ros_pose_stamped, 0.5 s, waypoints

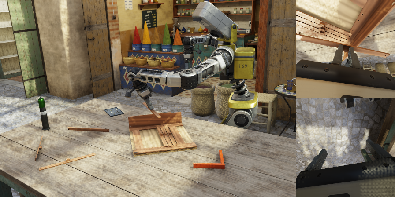R 327 -203 221, -1 1 -100, -1 100 1, 110. L 388 440 153, -28 -24 -93, 64 -77 0, 17. Base. Camera -175 1817 677, 37 -88 -30, -93 -37 -6
right_pose: {position: {x: 0.3271, y: -0.2026, z: 0.2210}, orientation: {x: 0.006, y: -1.000, z: -0.005, w: 0.004}}
right_gripper: {position: 0.1100}
left_pose: {position: {x: 0.3875, y: 0.4398, z: 0.1531}, orientation: {x: 0.923, y: 0.337, z: -0.177, w: 0.063}}
left_gripper: {position: 0.0168}
base: {forward: 0.0000, left: 0.0000, turn_left: 0.000}

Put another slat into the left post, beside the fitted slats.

right_pose: {position: {x: 0.3272, y: -0.2024, z: 0.2211}, orientation: {x: 0.006, y: -1.000, z: -0.005, w: 0.004}}
left_pose: {position: {x: 0.3339, y: 0.5162, z: 0.1044}, orientation: {x: 0.950, y: 0.249, z: -0.182, w: 0.042}}
left_gripper: {position: 0.0098}
base: {forward: 0.0000, left: -0.0001, turn_left: 0.000}
